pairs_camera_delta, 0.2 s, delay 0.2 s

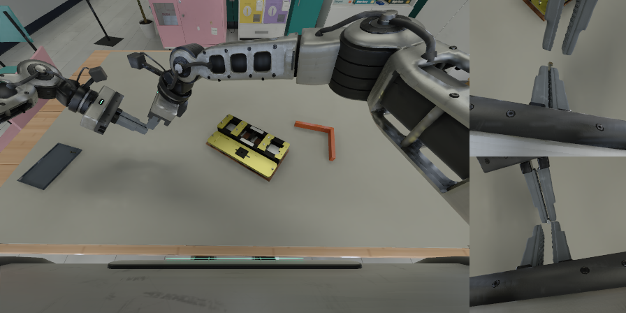R -223 -94 458, -66 42 62, -1 -84 55, 12. L -261 -80 482, 70 39 60, 1 83 -55, 2. Base. Head 0 57. Camera 464, 0 -55 -84

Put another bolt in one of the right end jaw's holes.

R: position x=-5 y=-1 z=+1 rotation rx=+0.2 ry=-0.5 rz=+0.8 | L: position x=+5 y=-2 z=+0 rotation rx=+0.6 ry=+0.7 rz=+0.2 grip=+1 | base forward=+0 left=+0 turn_left=+0.0
